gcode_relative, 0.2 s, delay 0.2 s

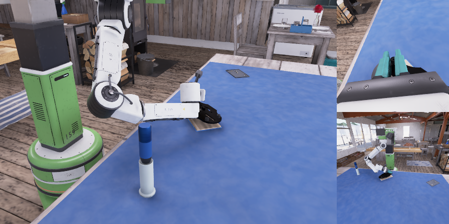R 606 194 67, -17 87 -45, 98 20 0, 15. Base. Camera 951 -876 557, -37 81 -46, 91 41 0

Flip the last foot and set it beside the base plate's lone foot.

G91 G1 X0.8 Y0.3 Z-1.5 A0.0 B0.0 C0.0 S12.5
